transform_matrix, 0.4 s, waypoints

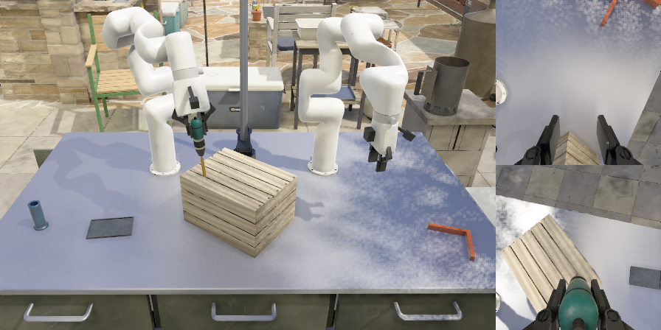R 418 -141 375, 33 18 -93, 26 -96 -9, 34. L 401 431 249, 0 0 -100, 98 17 0, 50. Camera 1581 5 976, -85 1 -53, 1 100 0
right matrix: 0.909 0.258 0.326 0.418 0.210 -0.962 0.176 -0.141 0.359 -0.091 -0.929 0.375; gripper: 0.034
left matrix: -0.173 0.985 0.001 0.401 0.985 0.173 -0.001 0.431 -0.001 0.001 -1.000 0.249; gripper: 0.050

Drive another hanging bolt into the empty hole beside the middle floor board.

right matrix: 0.909 0.258 0.328 0.419 0.210 -0.962 0.175 -0.141 0.360 -0.090 -0.929 0.371; gripper: 0.000
left matrix: -0.174 0.985 0.001 0.401 0.985 0.174 -0.001 0.431 -0.001 0.001 -1.000 0.249
